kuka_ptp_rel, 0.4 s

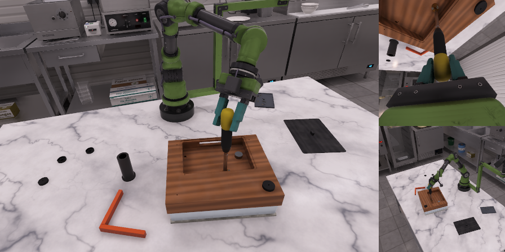R joints 11 27 44 84 151 -90 -61, 502 54 258, 37 -44 -82, 76 64 0, 38. Camera 941 -127 592, -80 16 -58, 23 97 -5

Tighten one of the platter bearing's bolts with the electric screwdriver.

PTP_REL {A1 -0.03, A2 0.22, A3 -0.13, A4 0.53, A5 -0.51, A6 0.63, A7 0.27}
GRIP(0.0)
